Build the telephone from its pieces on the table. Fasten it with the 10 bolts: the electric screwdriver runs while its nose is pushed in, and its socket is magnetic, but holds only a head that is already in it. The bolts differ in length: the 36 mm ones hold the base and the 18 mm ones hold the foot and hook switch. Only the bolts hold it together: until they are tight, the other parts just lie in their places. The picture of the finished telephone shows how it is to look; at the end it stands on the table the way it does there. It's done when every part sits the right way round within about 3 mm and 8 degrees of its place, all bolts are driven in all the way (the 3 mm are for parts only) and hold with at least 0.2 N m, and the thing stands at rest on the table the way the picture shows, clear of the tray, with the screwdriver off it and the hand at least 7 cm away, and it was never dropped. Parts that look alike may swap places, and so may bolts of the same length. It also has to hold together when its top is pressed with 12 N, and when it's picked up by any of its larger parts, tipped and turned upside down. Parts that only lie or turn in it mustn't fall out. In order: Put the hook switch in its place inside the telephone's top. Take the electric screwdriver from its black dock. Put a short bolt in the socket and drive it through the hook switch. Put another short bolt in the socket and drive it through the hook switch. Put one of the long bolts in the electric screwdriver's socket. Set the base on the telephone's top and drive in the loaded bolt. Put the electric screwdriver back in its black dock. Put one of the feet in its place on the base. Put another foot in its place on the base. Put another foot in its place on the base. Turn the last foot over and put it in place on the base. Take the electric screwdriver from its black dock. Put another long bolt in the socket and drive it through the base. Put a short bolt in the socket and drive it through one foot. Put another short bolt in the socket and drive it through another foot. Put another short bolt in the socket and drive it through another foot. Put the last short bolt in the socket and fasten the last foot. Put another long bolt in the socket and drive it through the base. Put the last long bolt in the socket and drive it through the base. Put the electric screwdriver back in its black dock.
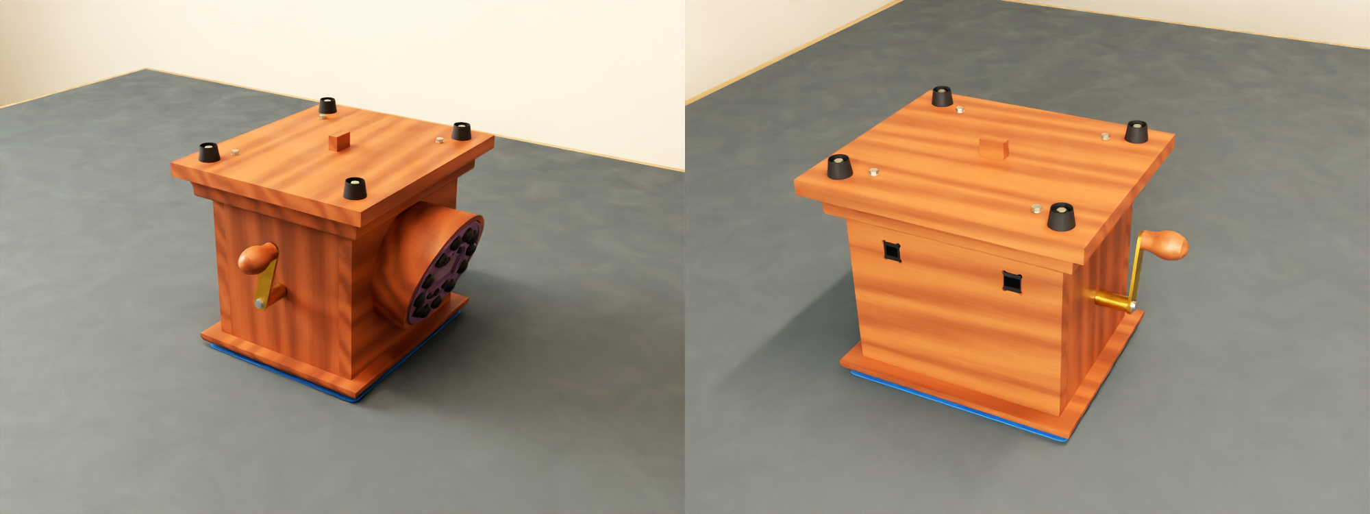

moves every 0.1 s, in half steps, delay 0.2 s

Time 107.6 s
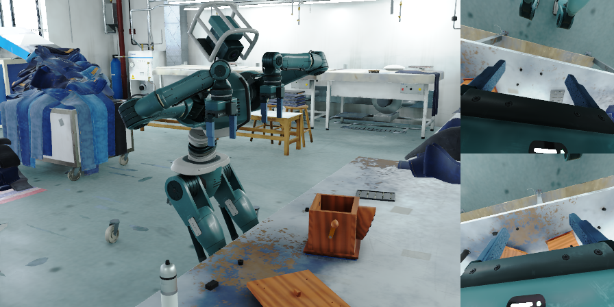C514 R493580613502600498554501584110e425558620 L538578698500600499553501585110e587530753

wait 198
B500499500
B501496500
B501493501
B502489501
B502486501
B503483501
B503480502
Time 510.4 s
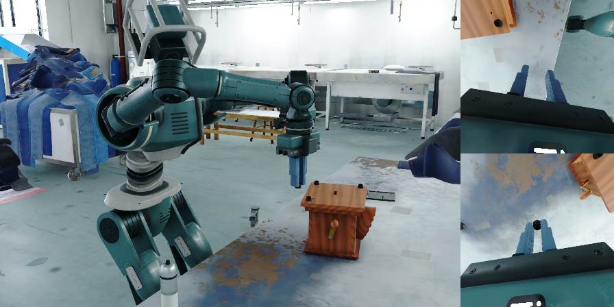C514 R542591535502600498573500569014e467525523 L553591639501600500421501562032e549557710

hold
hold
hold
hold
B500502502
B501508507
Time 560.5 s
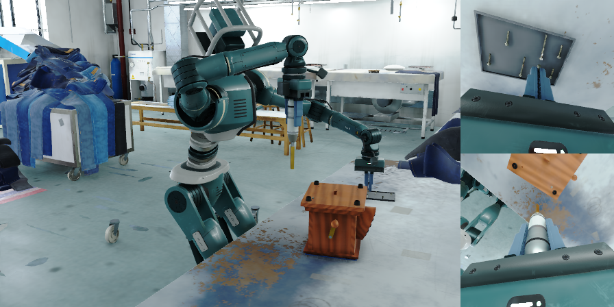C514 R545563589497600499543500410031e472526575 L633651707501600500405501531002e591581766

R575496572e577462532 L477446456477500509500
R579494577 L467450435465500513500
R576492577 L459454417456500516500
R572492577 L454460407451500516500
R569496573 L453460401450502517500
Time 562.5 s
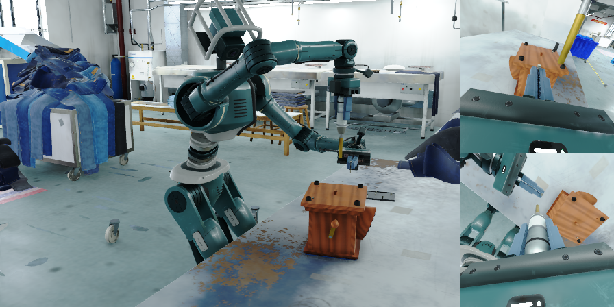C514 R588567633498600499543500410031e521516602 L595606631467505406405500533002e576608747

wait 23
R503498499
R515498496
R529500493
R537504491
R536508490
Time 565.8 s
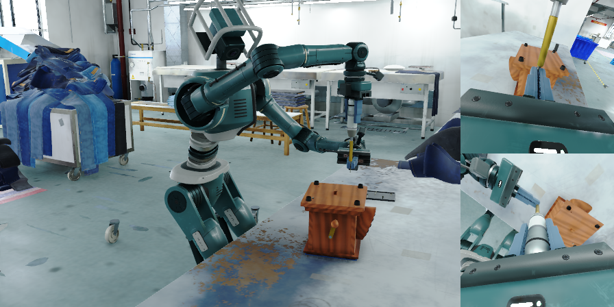C514 R596569631498600499543500410031e526519606 L595607631468506406405500532002e575609746

R499514497
hold
hold
hold
R498504499
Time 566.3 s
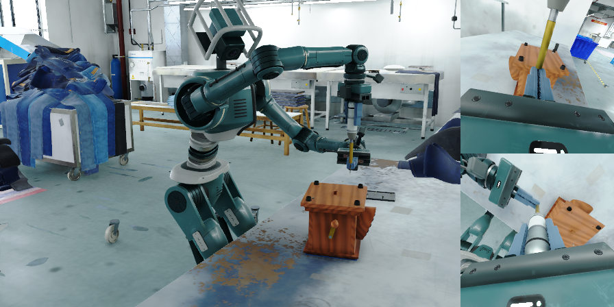C514 R596571631498600500543501410031e526520605 L595607631467506406405500533002e575608746

R499500502
R499494502
L500496500497500501508
R499500502 L500498500497500501490
hold
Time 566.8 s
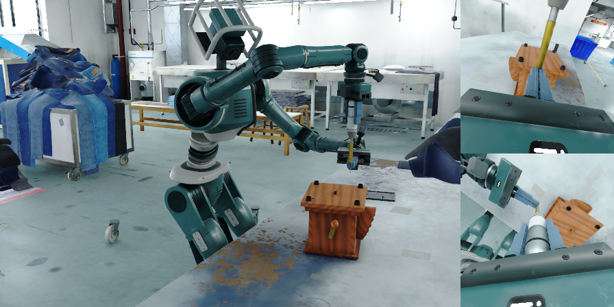C514 R596570631498600499543500410031e526519605 L595606631467505406405500533000e575608746

hold
hold
hold
hold
hold
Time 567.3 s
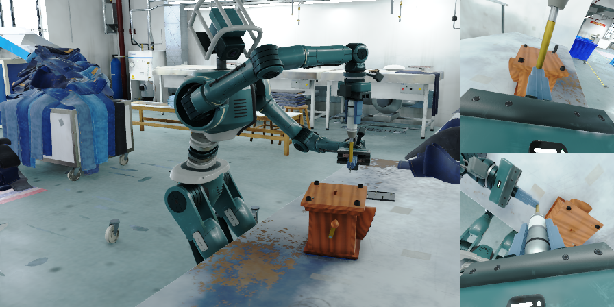C514 R596570631498600499543500410031e526519605 L595606631467505406405500533000e575609746

hold
hold
hold
hold
hold
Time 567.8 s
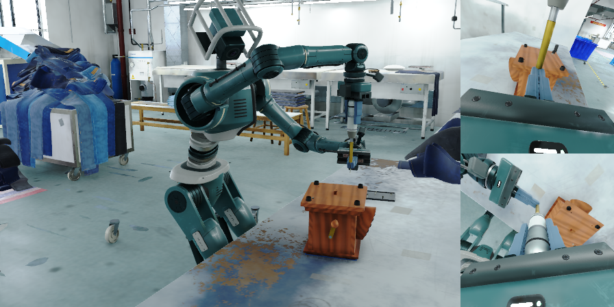C514 R596570631498600499543500410031e526519605 L595606631467505406405500533000e575609746

L500498500500498500508
hold
L500498500500500500500
hold
hold
hold
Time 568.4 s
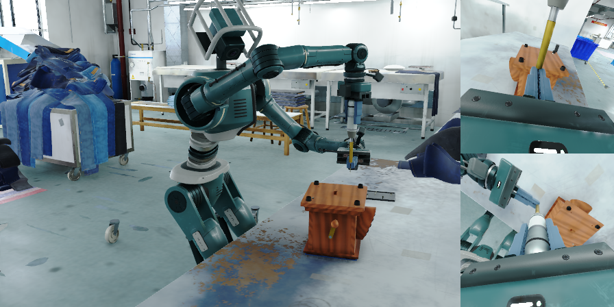C514 R596570631498600499543500410031e526519605 L595606631468505405405500532002e575609747

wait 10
L500500500500500500514
L500500500500500500512
hold
hold
hold
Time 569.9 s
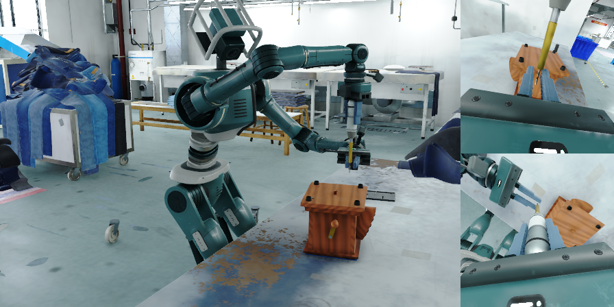C514 R596570631497600499543501410031e526519605 L595606631468505405405500532014e575609746

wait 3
R500496500
R500492500
R499488497
R498484492
R495480482e489488498 L501500506
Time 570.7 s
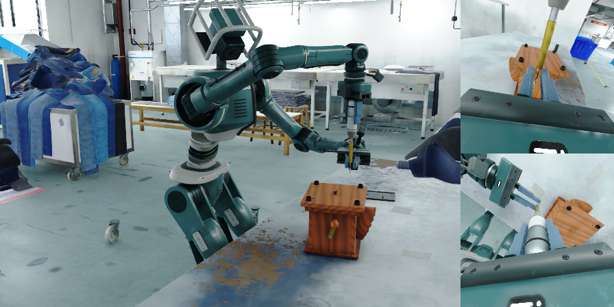C514 R596570631498600499543500410031e526519605 L595606631468505405405500532014e575609746

R493478467 L506500513502500501500
R489480447 L511500524504500505497
R488488425 L518504534511500512500
R483492410 L524510540522500522500
R479498405 L530516544534498532500
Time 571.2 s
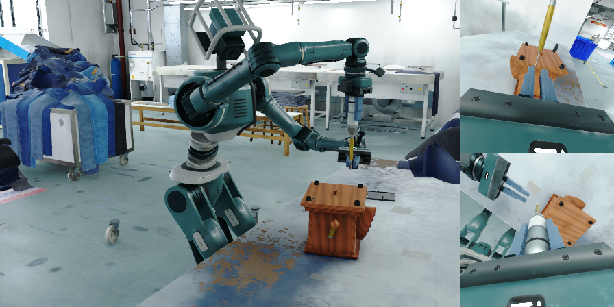C514 R595565622498600499543500410031e523518603 L597606635468506406405497532011e576608749

R479502405 L534518547541496539500
R478502399 L537522546548494544500
R479502397 L539524543551490546503
R483502402e480510479 L539524543554486548500
R486502409 L540524544556480549497
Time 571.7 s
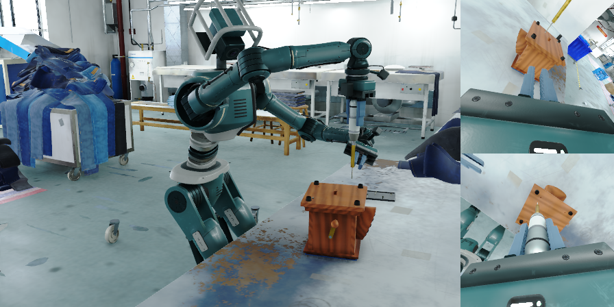C514 R589565596498600499543501410031e516521594 L605610646465527410412457521011e583600757

R487500419 L540526544557474548500
R487502426 L539528545558470546500
R490504443 L540526544558466543500
R493504460 L542524545558462539500
R495502475 L542522545556458535500
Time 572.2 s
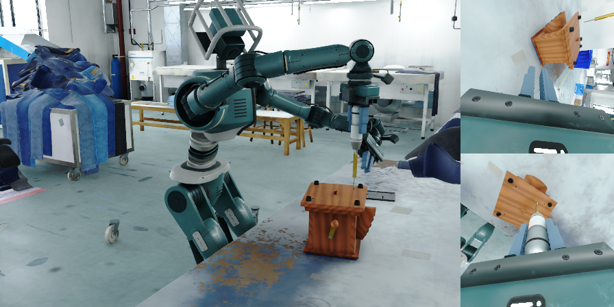C514 R586567574497600500543501410031e513524589 L616616657465555424440425473011e590587759

R497502483 L540522544553452533500
L538520540549450528500
L538520537548450525500
L541520539548446522500
L542522542547440519500
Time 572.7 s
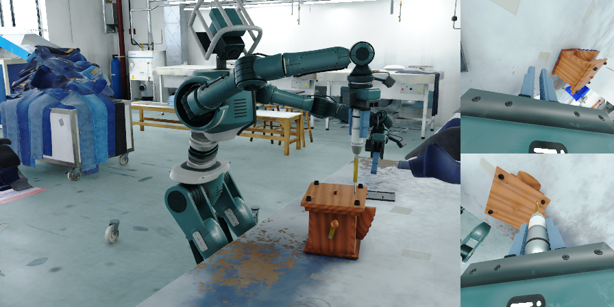C514 R585568569497600499543500410031e513526589 L627622667473578443484438423011e594576758

L539522543545438516500
L537522542543436514500
L539520543541432511500
L539516543539432507500
L537516542537430503500
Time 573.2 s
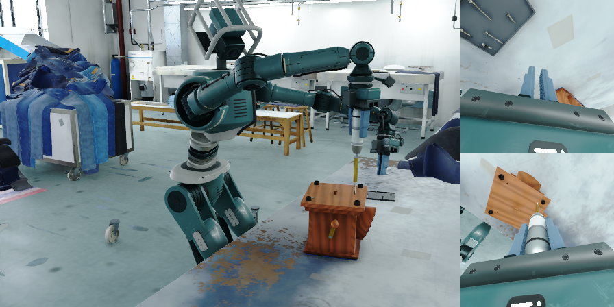C514 R585568569497600499543500410031e513526589 L638628678484593467539475411011e595569753

L535518540533430501500
L535520538531434497500
L533524534527440496500
L526532527519454496500
L519538522514468497500
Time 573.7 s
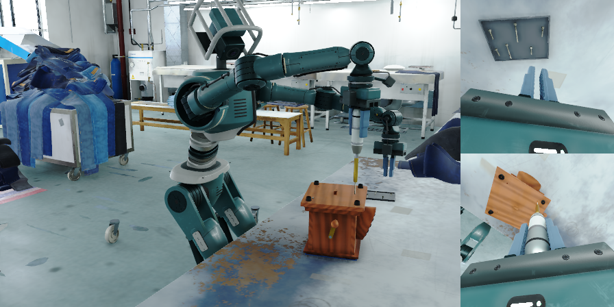C514 R585568569498600499543500410031e513526589 L648634689496599491585499447011e596566747

L511540517508482498500
L506536509506490499500
L504528505
L502518501
hold
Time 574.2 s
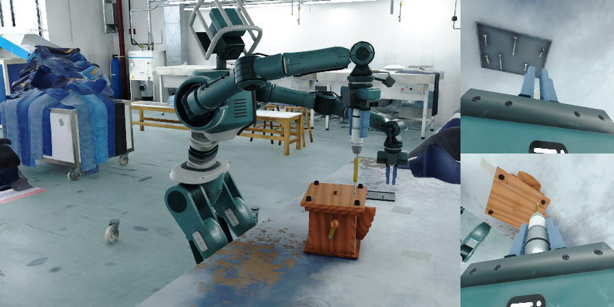C514 R585568569497600499543500410031e513526589 L652643693499600500595501467011e594569740

hold
hold
hold
L499500502
hold
hold
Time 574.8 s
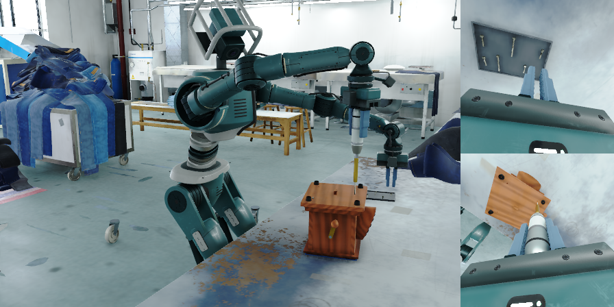C514 R585568569497600499543500410031e513526589 L653644693499600500594501467011e594571739

hold
hold
hold
hold
hold
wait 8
